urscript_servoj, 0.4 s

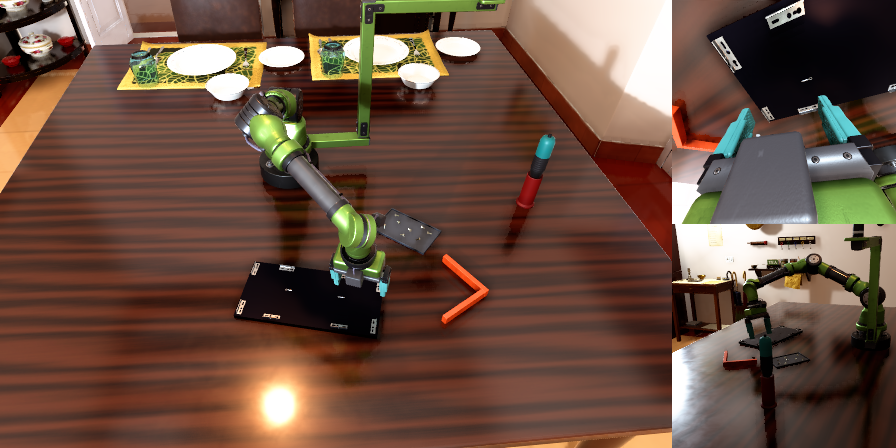R joints 13 61 52 70 -62 93 30, 474 148 53, -22 9 -97, -39 -92 0, 92. Camera 1111 41 865, -71 6 -70, 9 100 0
servoj([0.2325, 1.0702, 0.9156, 1.2141, -1.0908, 1.6227, 0.5285])
rq_move(4)

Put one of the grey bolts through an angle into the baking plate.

servoj([0.2675, 0.9664, 1.0084, 1.5644, -0.9519, 1.3784, 0.9774])
rq_move(0)
